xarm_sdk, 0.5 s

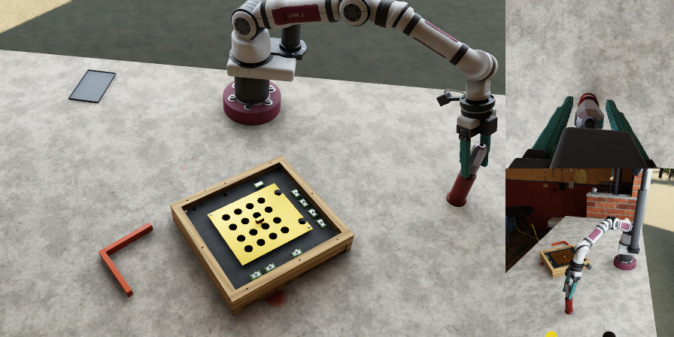R 283 560 127, 24 23 -94, 66 -75 -1, 51. Camera 1135 170 966, -67 -10 -73, -15 99 0
arm.set_servo_cartesian([282.9, 560.1, 127.0, -179.3, -19.4, 41.0])
arm.set_gripper_position(545)

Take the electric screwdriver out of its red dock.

arm.set_servo_cartesian([282.9, 560.2, 127.3, -179.3, -19.4, 41.1])
arm.set_gripper_position(110)
